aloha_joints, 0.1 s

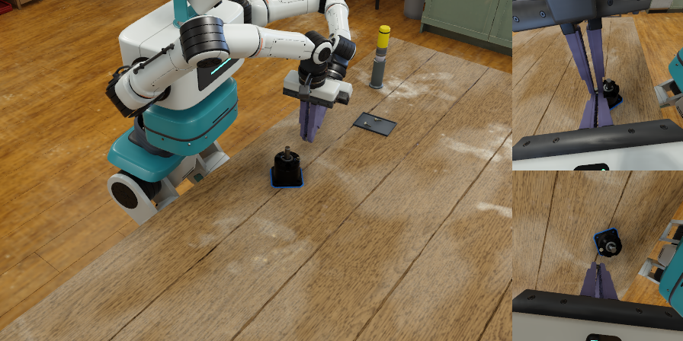R joints 132 7 -121 95 -41 65 152, 393 18 139, -6 9 -99, -100 -6 5, 8. L joints 91 57 -95 120 -62 43 -35, 391 35 112, 2 -77 -64, -100 -6 5, 4. Torso joints 230. Base. Camera 850 -1059 982, -38 67 -64, 87 49 0
[1.589, 1.000, -1.651, 2.100, -1.081, 0.753, -0.618, 0.03, 2.305, 0.123, -2.113, 1.660, -0.716, 1.130, 2.648, 0.06, 0.230, 0.000, 0.000, 0.000]

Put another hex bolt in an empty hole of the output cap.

[1.588, 1.001, -1.650, 2.097, -1.079, 0.755, -0.620, 0.15, 2.304, 0.123, -2.113, 1.659, -0.716, 1.130, 2.647, 0.00, 0.230, 0.000, 0.000, 0.000]
